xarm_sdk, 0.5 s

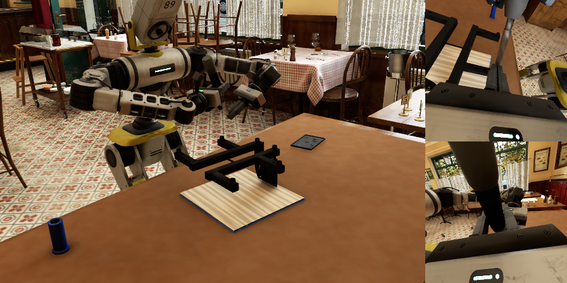R 404 22 355, -22 96 16, 97 21 9, 30. L 406 62 241, -17 -83 -53, -99 14 10, 1. Base. Camera 1386 -926 690, -69 63 -37, 69 73 -4
right.set_servo_cartesian([404.3, 22.1, 354.5, 28.8, -79.5, -106.5])
right.set_gripper_position(230)
left.set_servo_cartesian([406.2, 61.8, 240.8, 169.7, -57.2, -89.2])
left.set_gripper_position(10)
base.move(0.0, 0.0, 0.0)

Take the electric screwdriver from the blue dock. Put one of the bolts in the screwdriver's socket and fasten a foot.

right.set_servo_cartesian([409.3, 22.4, 354.8, 2.2, -81.0, -91.2])
right.set_gripper_position(0)
left.set_servo_cartesian([403.9, 62.0, 242.2, 178.6, -56.8, -85.6])
left.set_gripper_position(4)
base.move(-0.1, 0.0, 0.0)
